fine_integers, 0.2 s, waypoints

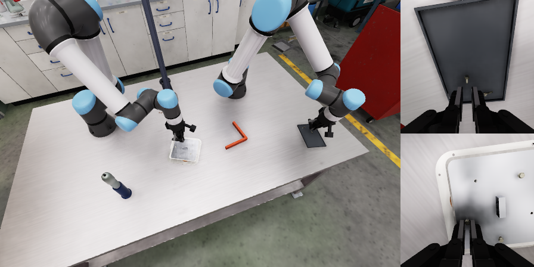R 325 -15 42, 6 7 -100, 82 -58 1, 6. L 506 667 43, -23 9 -97, -39 -92 0, 12. Camera 871 -69 829, -56 16 -81, 33 94 -4
32548,-1490,4204,-27543,-14278,-1401,578,50624,66750,4311,-30108,6087,3811,1200

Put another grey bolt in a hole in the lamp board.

32548,-1488,4200,-27544,-14278,-1398,0,50622,66750,3811,-30112,6088,3814,1200
